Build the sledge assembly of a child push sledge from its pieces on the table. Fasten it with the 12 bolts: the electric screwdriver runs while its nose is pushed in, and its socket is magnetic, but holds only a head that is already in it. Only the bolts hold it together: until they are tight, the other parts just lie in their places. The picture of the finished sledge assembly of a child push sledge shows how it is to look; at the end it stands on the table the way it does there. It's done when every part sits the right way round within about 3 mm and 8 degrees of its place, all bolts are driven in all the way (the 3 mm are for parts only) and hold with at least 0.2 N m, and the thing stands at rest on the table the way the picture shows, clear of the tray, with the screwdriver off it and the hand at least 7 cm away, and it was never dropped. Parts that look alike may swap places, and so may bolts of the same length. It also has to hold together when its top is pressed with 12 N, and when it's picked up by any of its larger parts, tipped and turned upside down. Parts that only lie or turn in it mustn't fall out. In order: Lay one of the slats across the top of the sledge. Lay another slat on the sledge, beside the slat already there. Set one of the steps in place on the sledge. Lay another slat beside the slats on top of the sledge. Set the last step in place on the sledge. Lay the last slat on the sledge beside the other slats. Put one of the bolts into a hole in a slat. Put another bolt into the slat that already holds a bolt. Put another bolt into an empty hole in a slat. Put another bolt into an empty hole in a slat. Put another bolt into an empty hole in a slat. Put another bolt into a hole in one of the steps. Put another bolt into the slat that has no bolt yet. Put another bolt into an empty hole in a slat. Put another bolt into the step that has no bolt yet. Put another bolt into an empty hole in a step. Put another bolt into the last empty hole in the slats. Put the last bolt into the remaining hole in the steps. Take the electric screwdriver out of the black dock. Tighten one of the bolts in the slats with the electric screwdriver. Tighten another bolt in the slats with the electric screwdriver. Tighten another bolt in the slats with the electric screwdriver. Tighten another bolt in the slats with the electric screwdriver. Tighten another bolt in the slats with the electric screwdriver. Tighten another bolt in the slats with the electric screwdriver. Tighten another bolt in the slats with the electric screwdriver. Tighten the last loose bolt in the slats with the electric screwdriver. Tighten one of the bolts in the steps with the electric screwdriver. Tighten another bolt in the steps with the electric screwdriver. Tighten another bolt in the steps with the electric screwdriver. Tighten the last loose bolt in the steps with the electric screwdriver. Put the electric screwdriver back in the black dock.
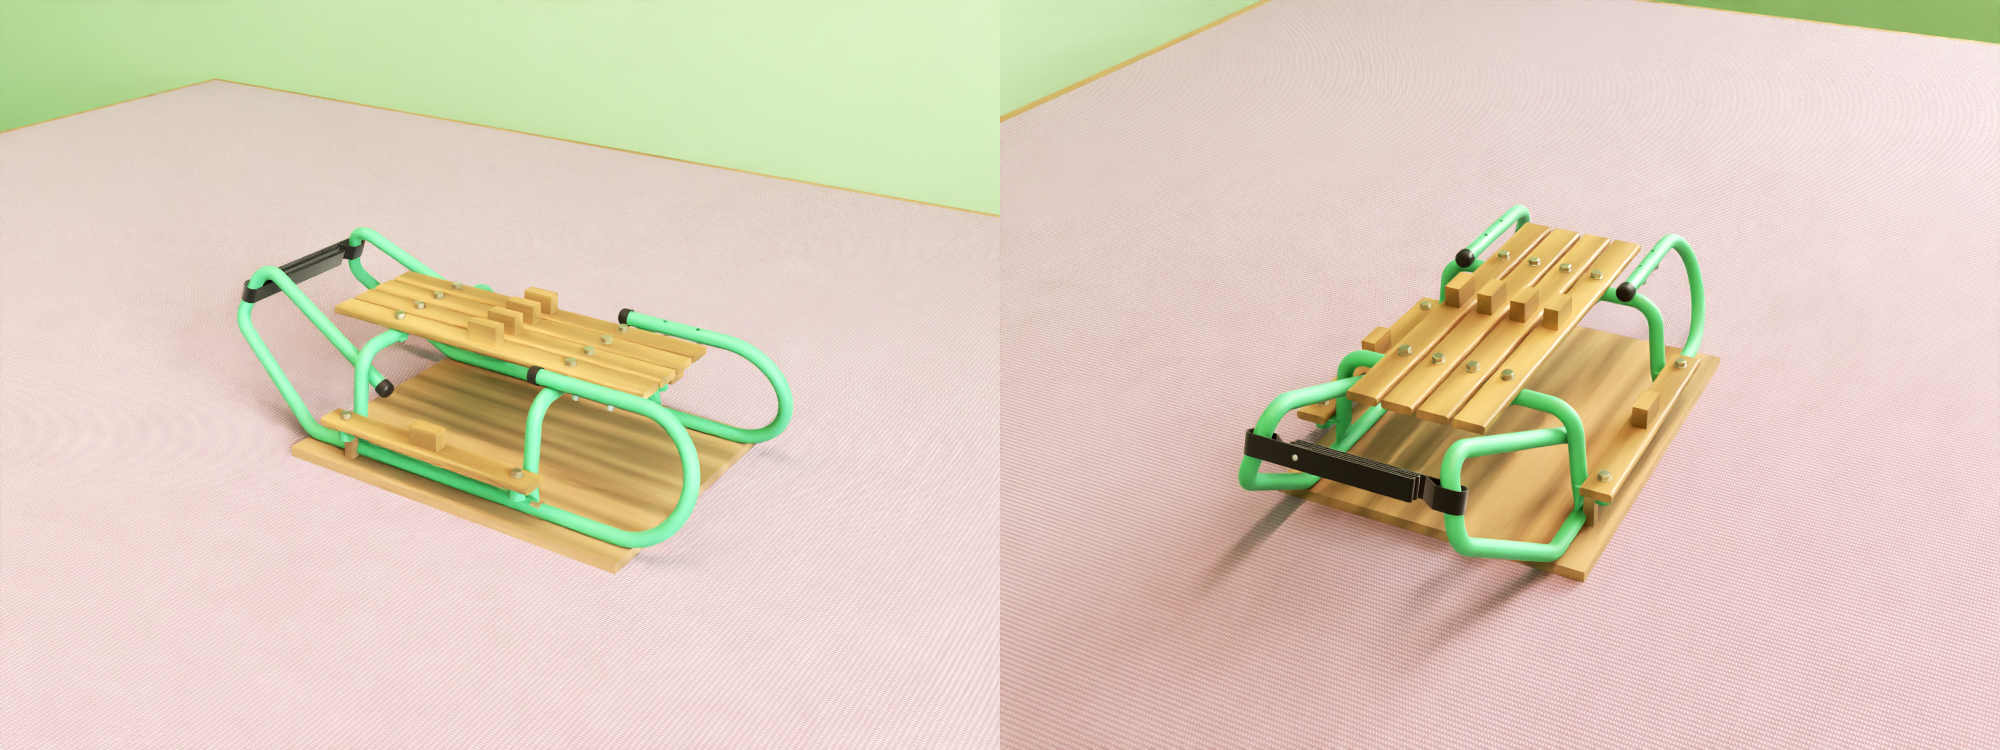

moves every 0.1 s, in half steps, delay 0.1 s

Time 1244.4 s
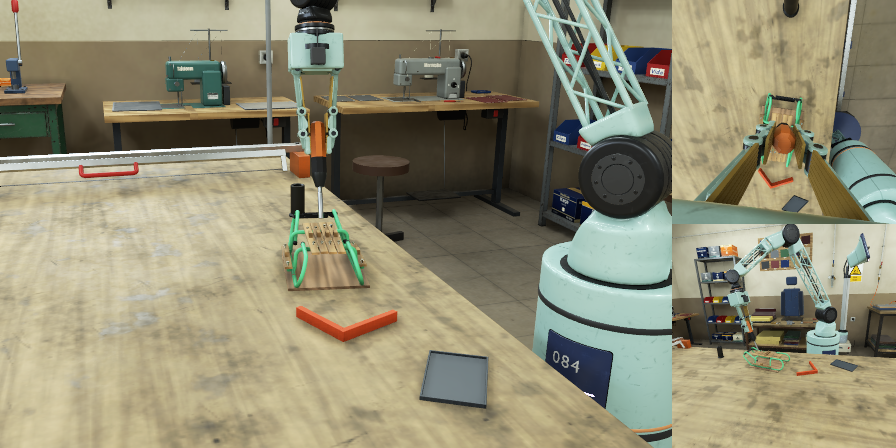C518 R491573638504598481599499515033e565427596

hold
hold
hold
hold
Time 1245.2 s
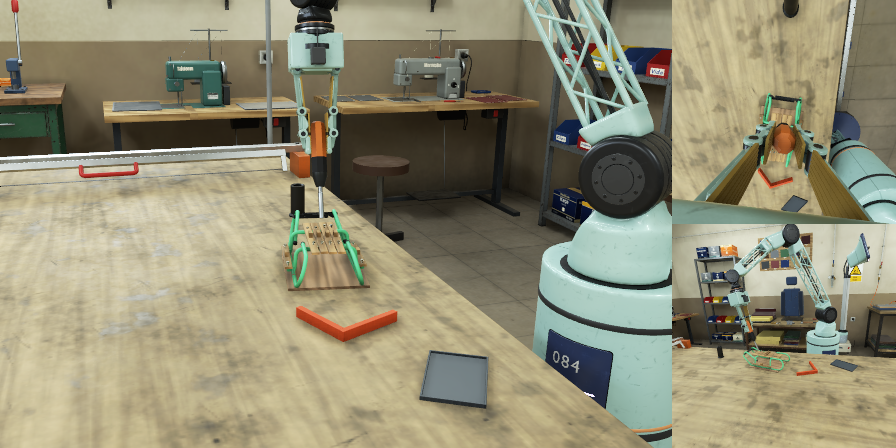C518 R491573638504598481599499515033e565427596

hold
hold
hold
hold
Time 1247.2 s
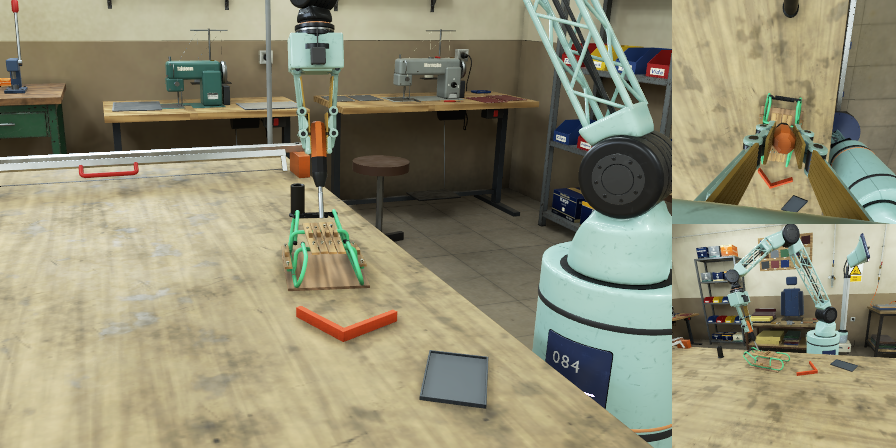C518 R491573638504598481599499515033e565427596

hold
hold
hold
hold
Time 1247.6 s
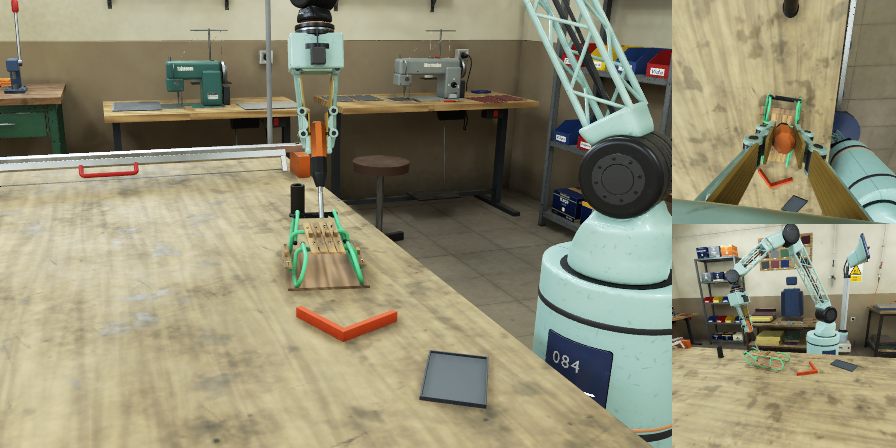C518 R491573638504598481599499515033e565427596

hold
hold
hold
hold
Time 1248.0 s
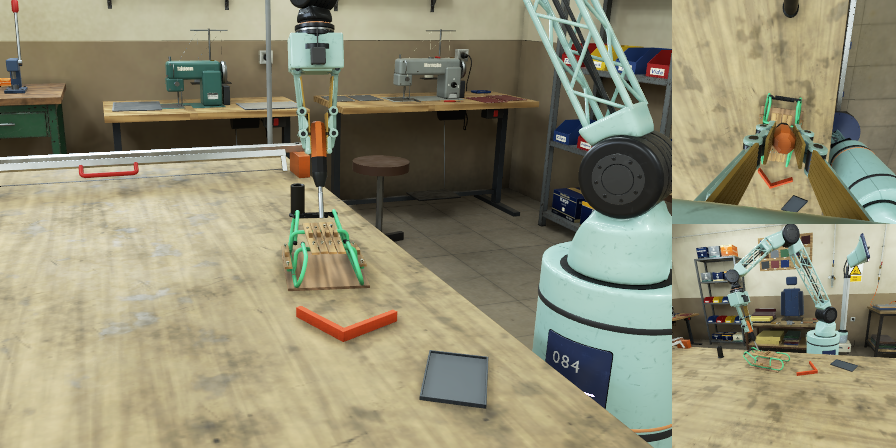C518 R491573638504598481599499515033e565427596

hold
hold
hold
hold
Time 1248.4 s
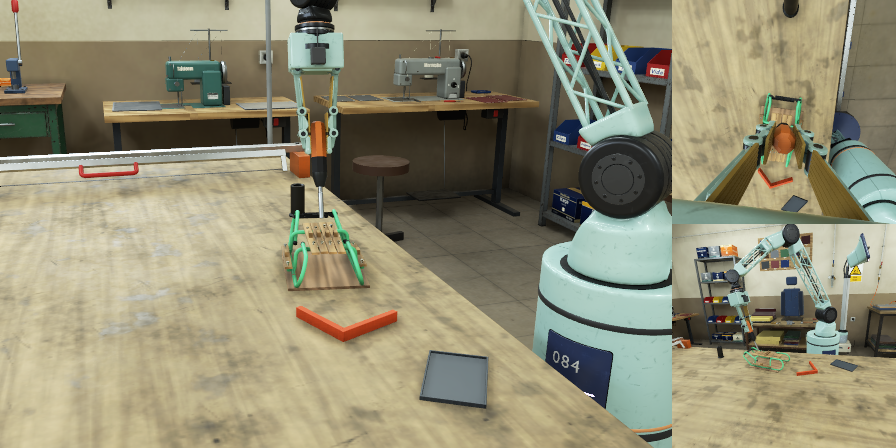C518 R491573638504598481599499515033e565427596

hold
hold
hold
hold
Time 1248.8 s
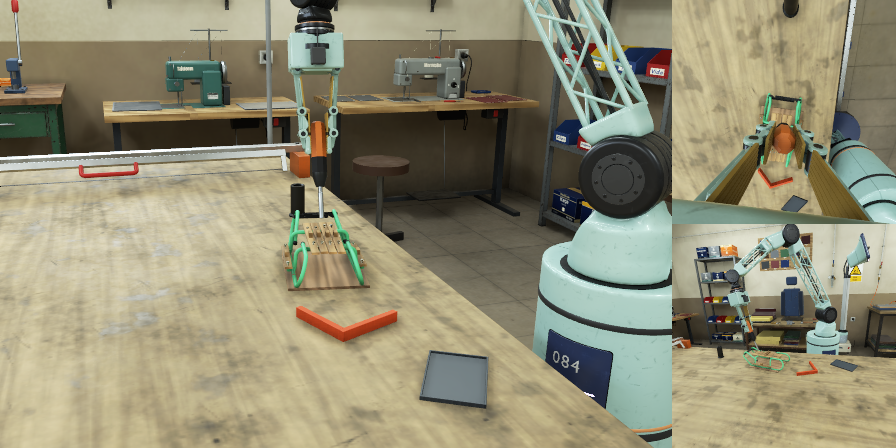C518 R491573638504598481599499515033e565427596

hold
hold
hold
hold
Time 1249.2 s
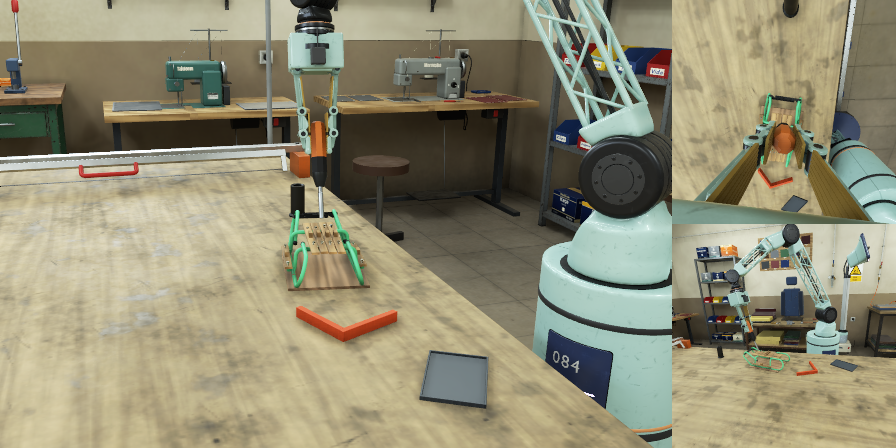C518 R491573638504598481599499515033e565427596

hold
hold
hold
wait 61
R504502493
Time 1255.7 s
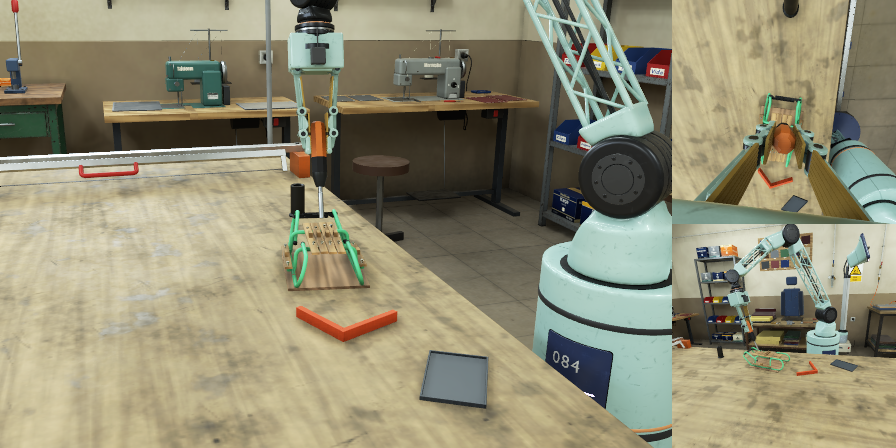C518 R491573638504598481599499515033e565427596

R508506485
R508506485
R507504490
R504504496
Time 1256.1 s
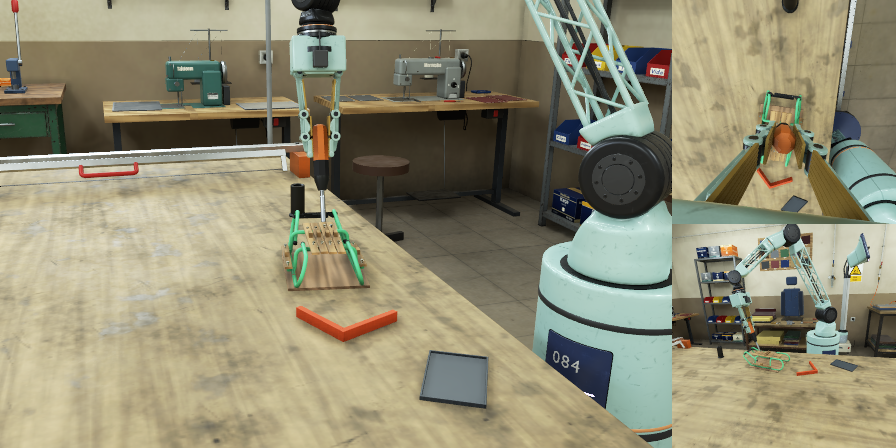C518 R492575636504598482599499515033e566426595

R501502499
R500502500
hold
R500498497
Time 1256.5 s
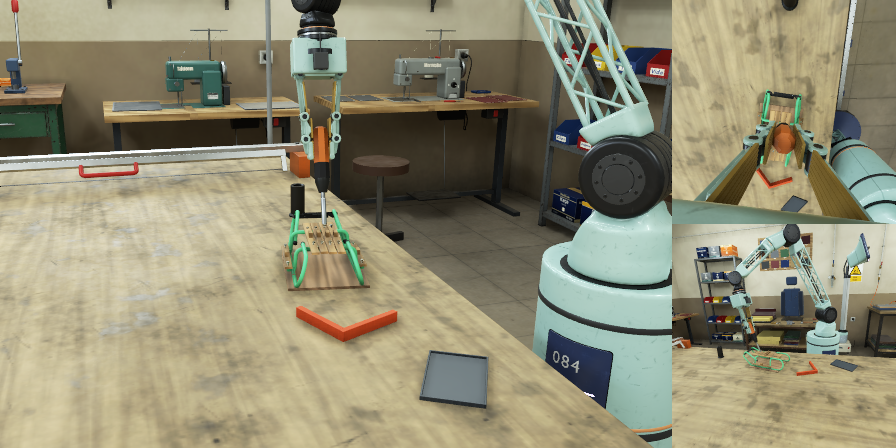C518 R493576635504598481599499515033e565427595

R498498496
R498498496
R501498496
R504496493503500500500
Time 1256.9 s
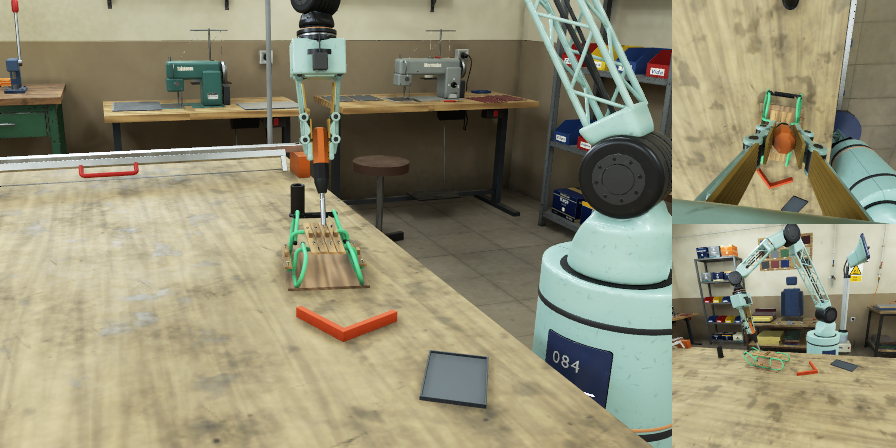C518 R492576635504598482599499515033e565426594

R504494487507500501500
R502492480511500502500
R503492476514500502500
R504492474516500501500
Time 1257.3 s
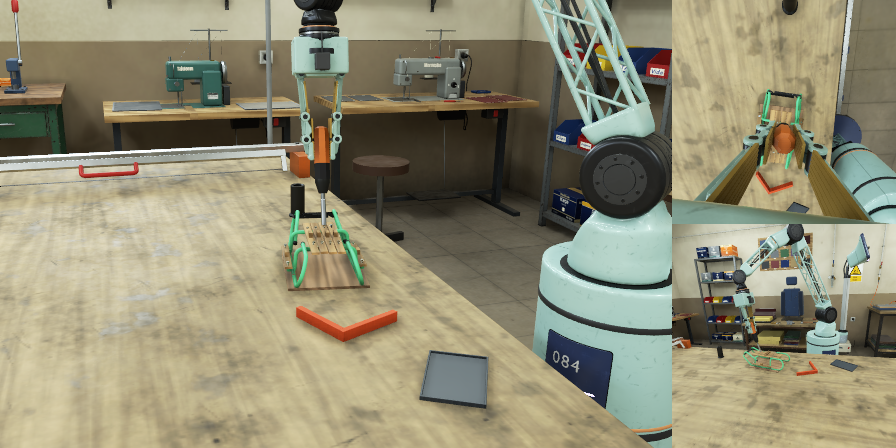C518 R493575631503600491599499515033e569422587

R504492474514500502500
R503494476513500501500
R503496476513500501500
R501496474514500499500
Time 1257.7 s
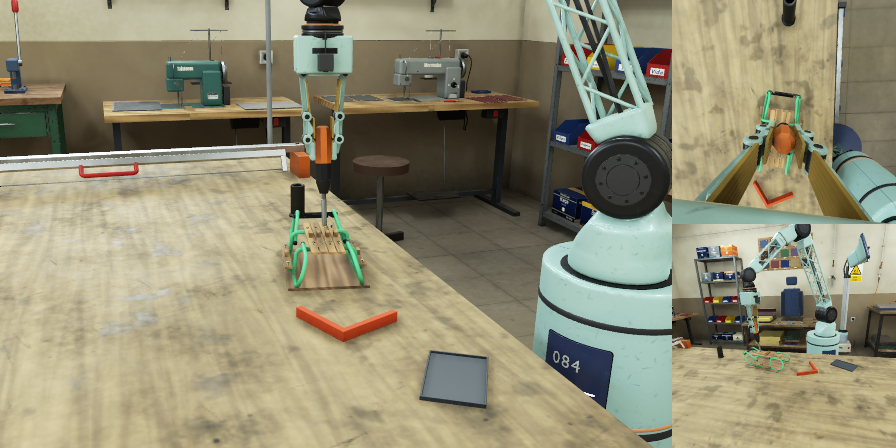C518 R494574626501600504599498515033e574418578

R503496473514498502500
R503498476513498501500
R503498479511500499500
R502498483508502500500
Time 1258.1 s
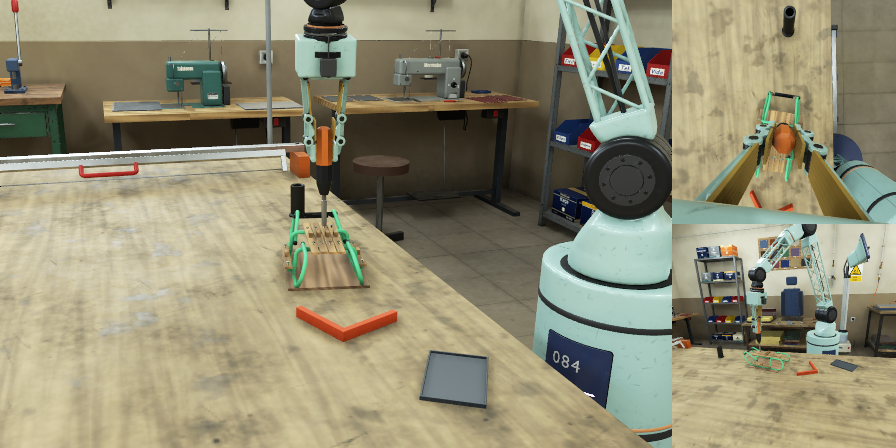C518 R494573620499599516599498515033e577415570

R502500489506500500500
R500500497503500500500
hold
R499500504
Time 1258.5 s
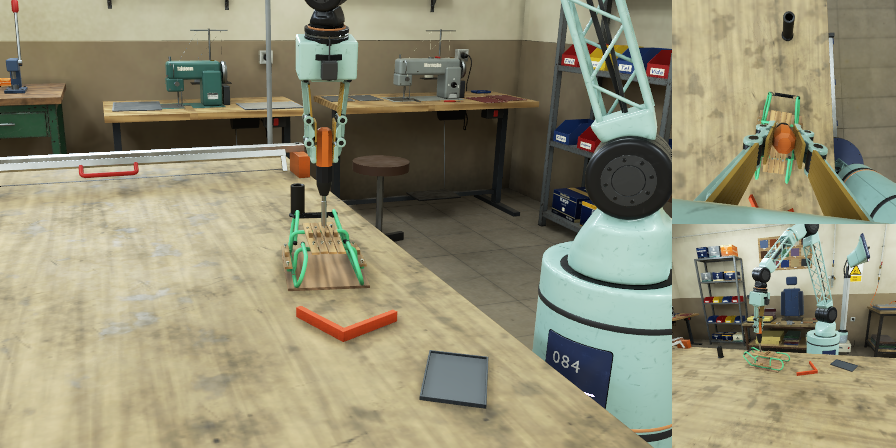C518 R495573619499598519599498515033e578415569

hold
hold
R500502500
hold
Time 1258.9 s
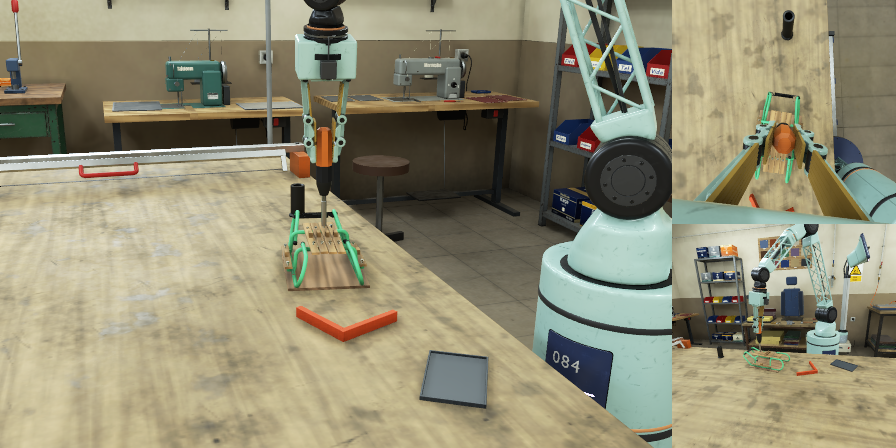C518 R494573619499598519599498515033e578415569

hold
hold
hold
hold
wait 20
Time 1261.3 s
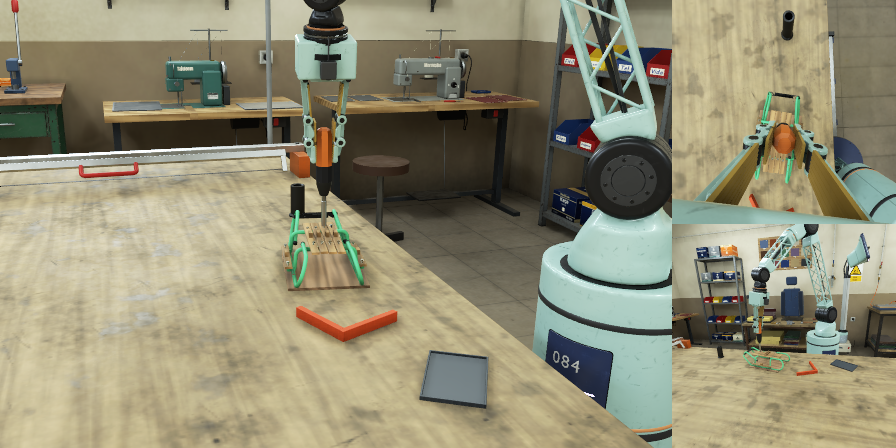C518 R494573619499598519599498515033e578415569

hold
hold
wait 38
R500504500
R500506500
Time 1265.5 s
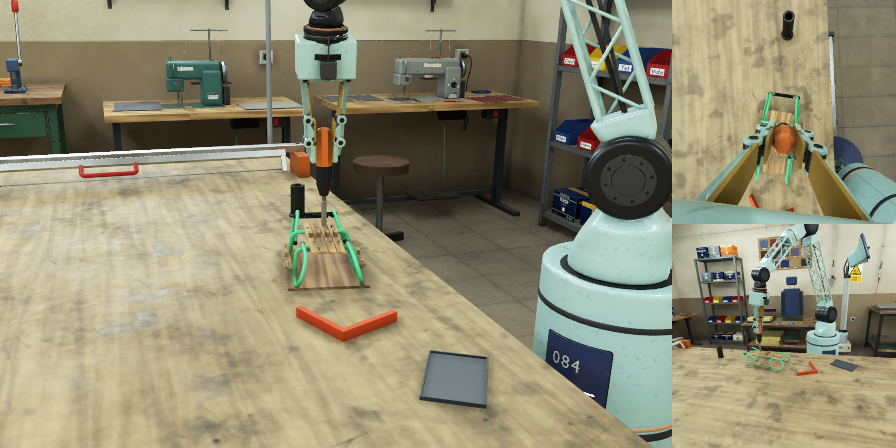C518 R494573619499598519599498515033e578415569

R500506500
R501506501
R501508501
hold
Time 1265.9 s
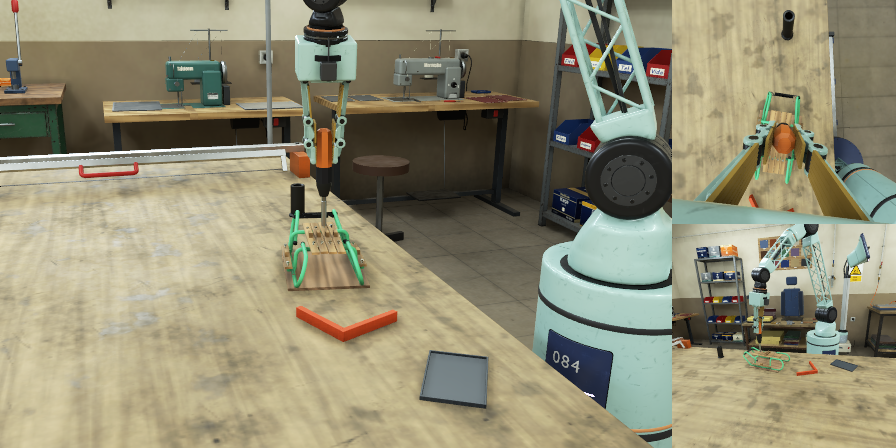C518 R495574619499598519599498515033e577415569

hold
hold
hold
R499506501
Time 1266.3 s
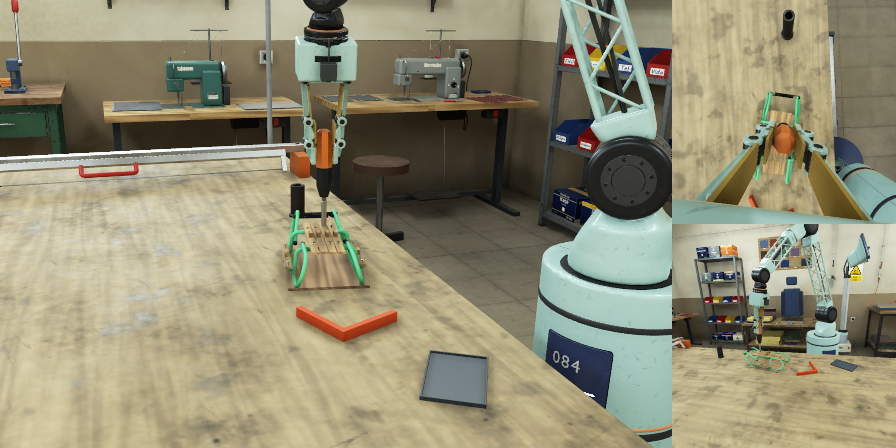C518 R495574619499598519599498515033e577415569

hold
hold
R501506501
hold
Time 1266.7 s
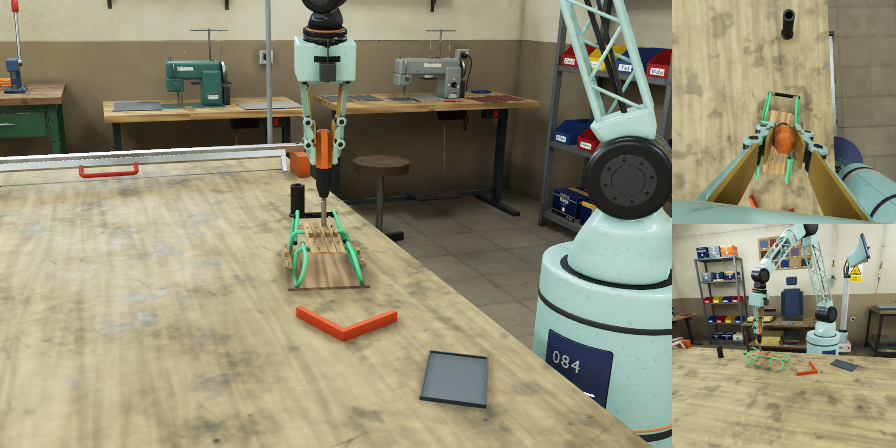C518 R494574619499598519599498515033e577415569

hold
hold
R500506500
hold
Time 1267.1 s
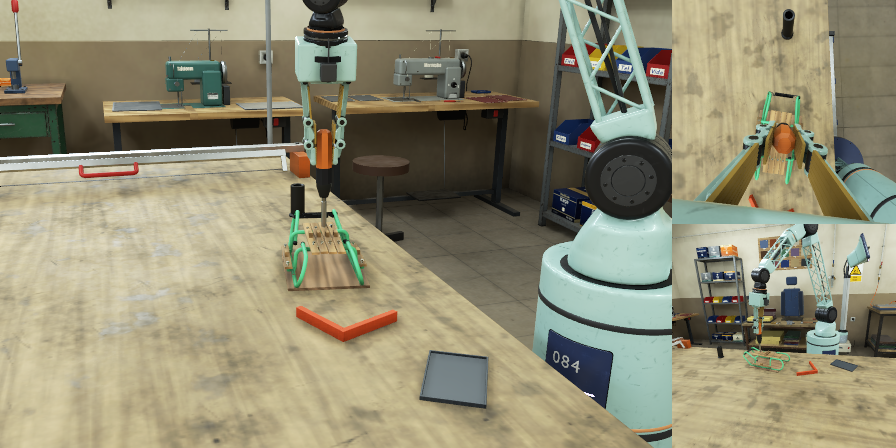C518 R494574619499598519599498515033e577415569

hold
hold
hold
hold
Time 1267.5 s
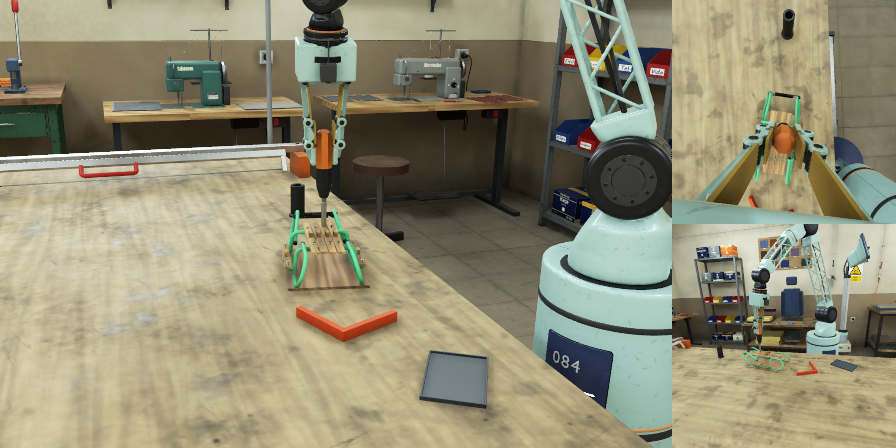C518 R494575619499598519599498515033e577415569

hold
hold
R501506501
hold
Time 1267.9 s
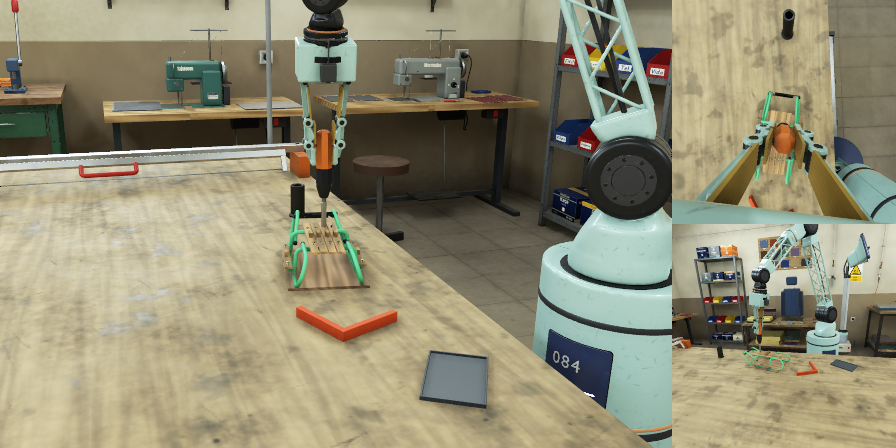C518 R494575619499598519599498515033e577415569

hold
R500506500
hold
hold
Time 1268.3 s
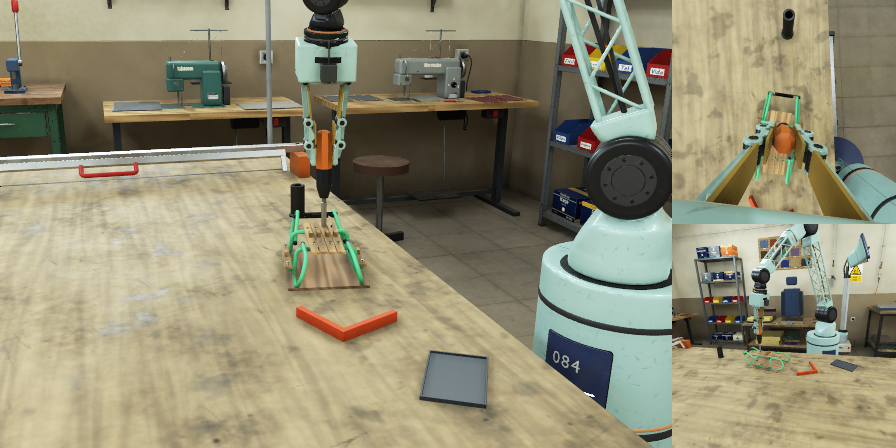C518 R494575619499598519599498515033e577415569

hold
hold
hold
hold
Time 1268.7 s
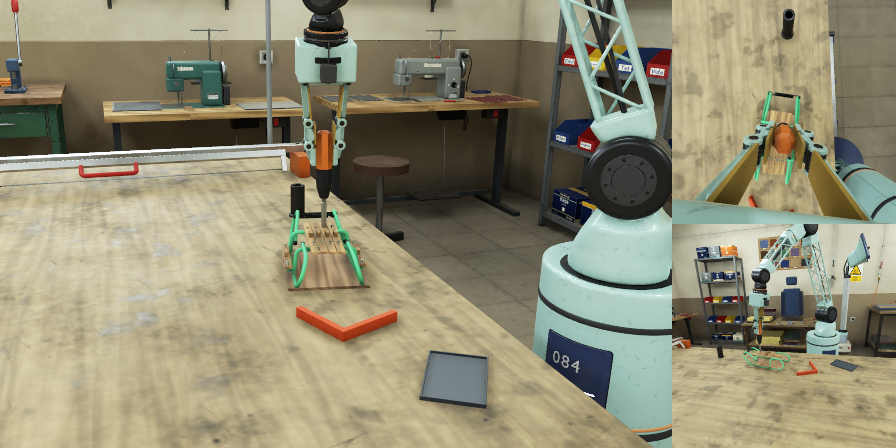C518 R494575619499598519599498515033e577415569

hold
R501506501
hold
hold
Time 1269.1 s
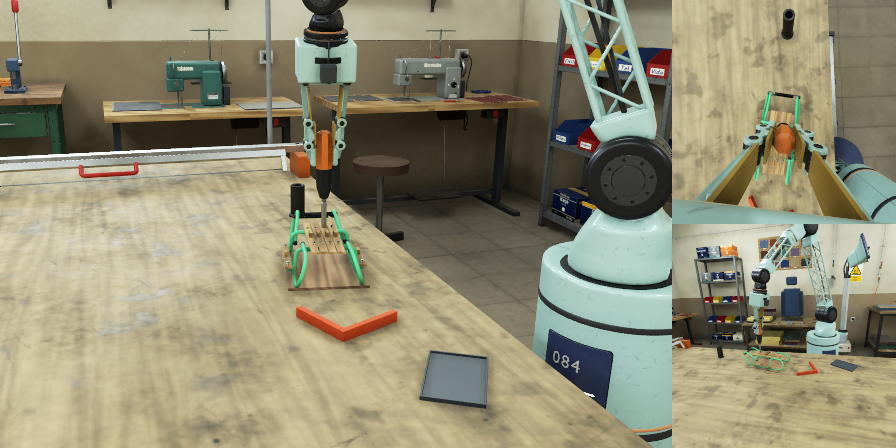C518 R495575619499598519599498515033e577415569

hold
hold
R500504500
hold
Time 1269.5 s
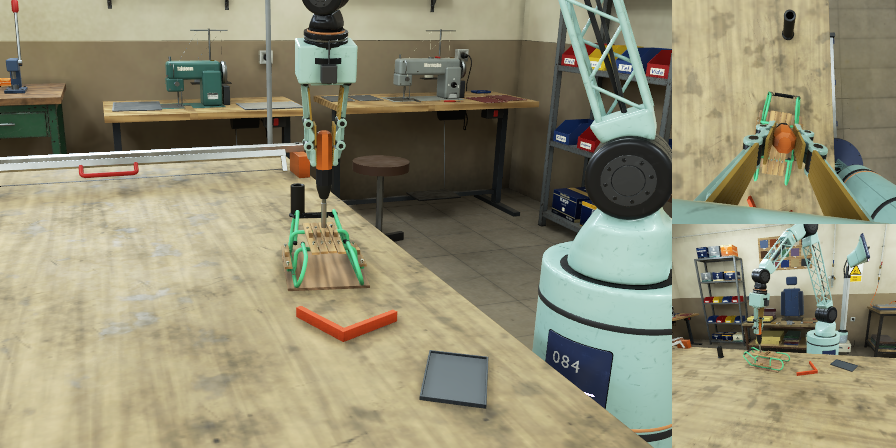C518 R495575619499598519599498515033e577415569

hold
hold
hold
hold
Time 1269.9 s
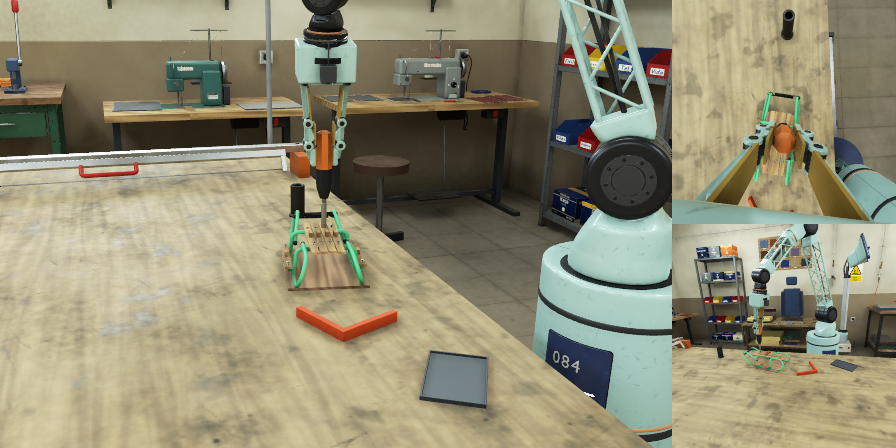C518 R495575619499598519599498515033e577416569

hold
hold
hold
hold
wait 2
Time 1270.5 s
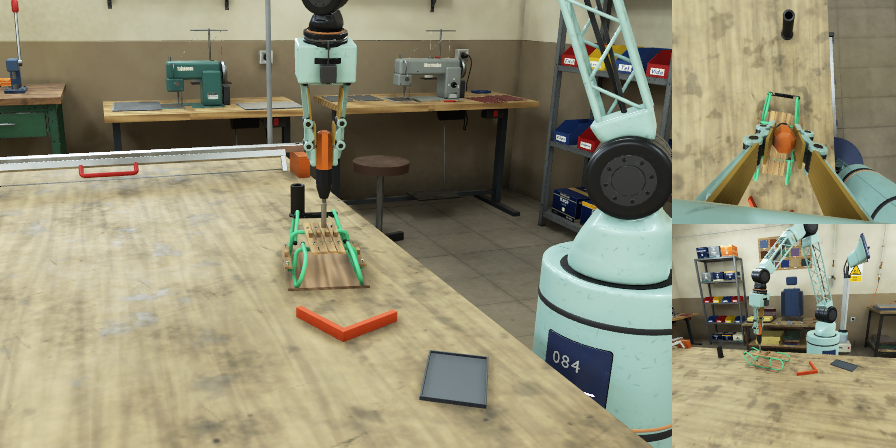C518 R494575619499598519599498515033e577416569

R500500500
R500498500
R500498500
hold
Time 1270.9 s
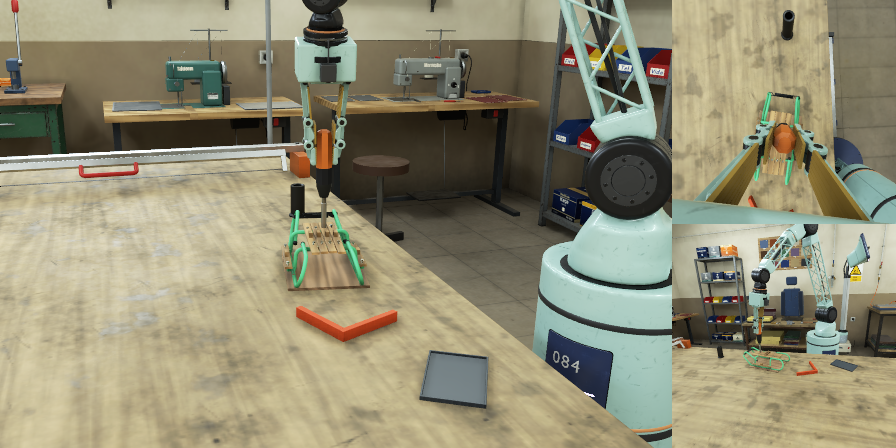C518 R494574619499598519599498515033e577415569

R500500500
hold
hold
hold
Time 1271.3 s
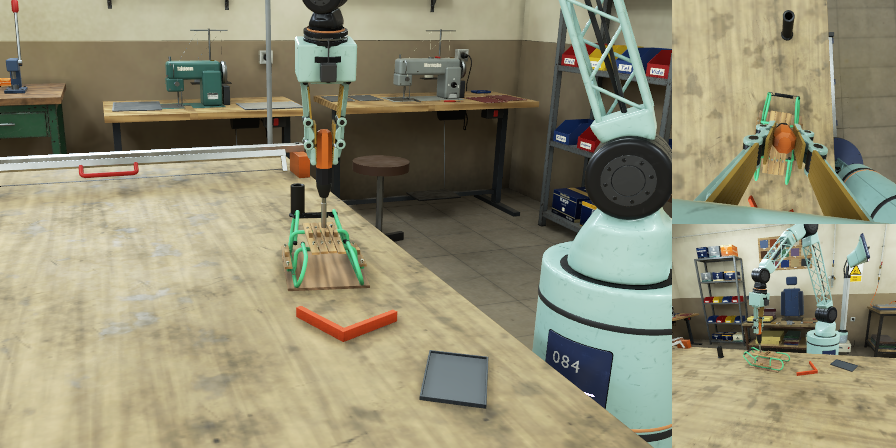C518 R495574619499598519599498515033e577415569

hold
hold
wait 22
R499500504499500499500
R498502511496500499500
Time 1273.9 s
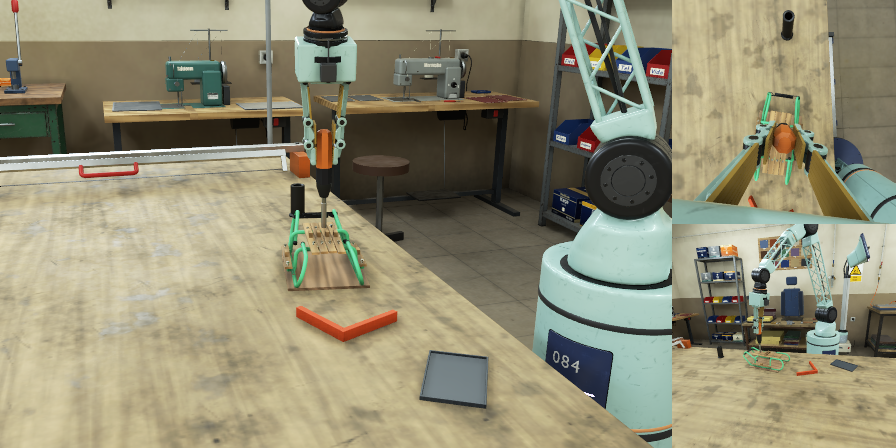C518 R494574620499598519599498515033e577416569

R497502519493500499500
R497504521490500499500
R497504524492500500500
R497504524492500500500
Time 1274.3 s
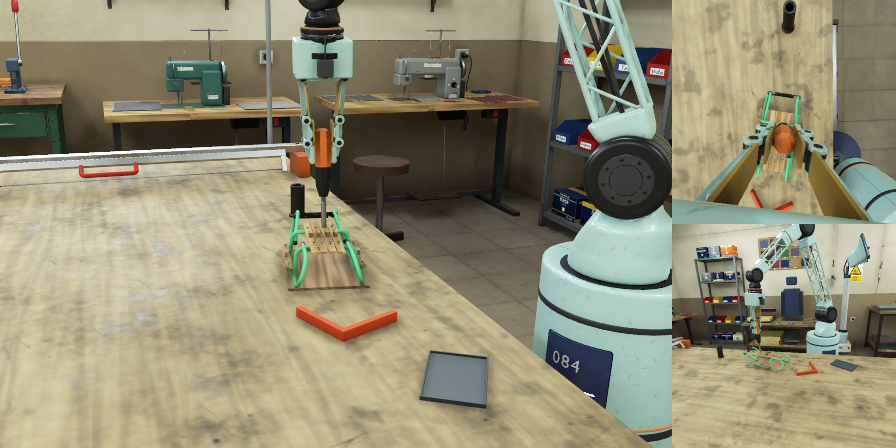C518 R494575624501600508599497516033e573418576

R499504526492500500500
R497506524492500500500
R497506524492502500500
R496506526493502499500
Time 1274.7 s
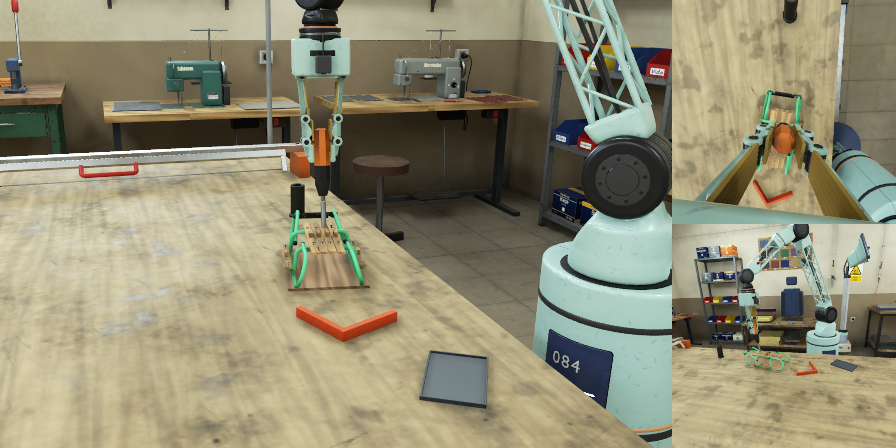C518 R493576629502600495599498516033e570421584

R497506524493500499500
R497508524492500500500
R497508524492500500500
R497508524490500499500
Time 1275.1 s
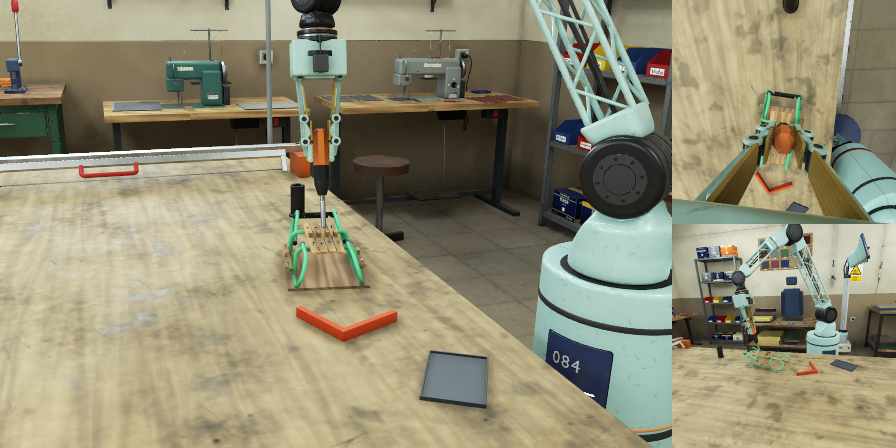C518 R492577634504599483599499516033e565426594

R497508521493500499500
R500508518493500499500
R499508516494500500500
R499506510494500500500
